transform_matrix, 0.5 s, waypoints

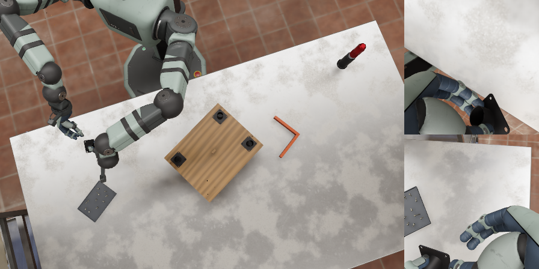R 551 31 244, 25 74 -62, 38 -66 -64, 22, tips 12 22 104, 20 57 105, 6 57 105, -8 34 55. L 561 91 215, 27 -82 -50, 65 -23 73, 18, tips 13 -23 104, 20 -54 105, 5 -54 105, -8 -36 48. Base. Camera 508 515 1418, -14 -7 -99, -45 89 0
right matrix: 0.890 0.380 0.252 0.551 0.073 -0.664 0.744 0.031 0.450 -0.644 -0.619 0.244; gripper: 0.022; thumb: 0.012 0.022 0.104; index: 0.020 0.057 0.105; middle: 0.006 0.057 0.105; ring: -0.008 0.034 0.055
left matrix: 0.713 0.648 0.269 0.561 0.519 -0.229 -0.824 0.091 -0.472 0.727 -0.499 0.215; gripper: 0.018; thumb: 0.013 -0.023 0.104; index: 0.020 -0.054 0.105; middle: 0.005 -0.054 0.105; ring: -0.008 -0.036 0.048
base: 0.000 0.000 0.000

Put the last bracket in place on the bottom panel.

right matrix: 0.890 0.381 0.251 0.544 0.074 -0.664 0.744 0.013 0.450 -0.644 -0.619 0.259; gripper: 0.030; thumb: 0.012 0.018 0.104; index: 0.020 0.061 0.105; middle: 0.006 0.061 0.105
left matrix: 0.713 0.648 0.269 0.560 0.519 -0.229 -0.824 0.091 -0.472 0.727 -0.499 0.215; gripper: 0.003; thumb: 0.014 -0.031 0.102; index: 0.019 -0.049 0.105; middle: 0.005 -0.050 0.104
